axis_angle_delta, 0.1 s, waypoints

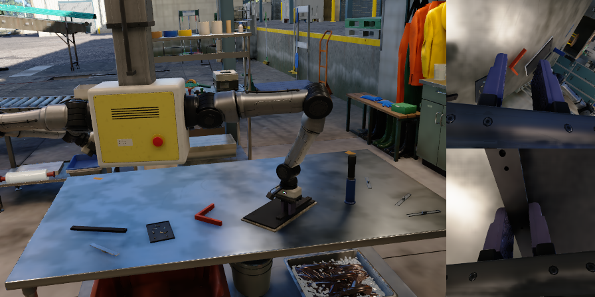R 132 -526 46, 0 0 -100, 65 76 0, 21. L 372 263 249, 26 -72 -64, 24 -59 77, 31. Base. Camera -1415 -322 819, 95 3 -31, 2 -100 -5

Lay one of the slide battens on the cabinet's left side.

right position: 0.0 0.0 -1.4; rotation: -0.69 -0.18 -0.71 0.2; gripper: 0.0
left position: -0.1 -0.1 0.0; rotation: 0.96 0.27 0.09 0.9
base: 0.0 0.0 0.0
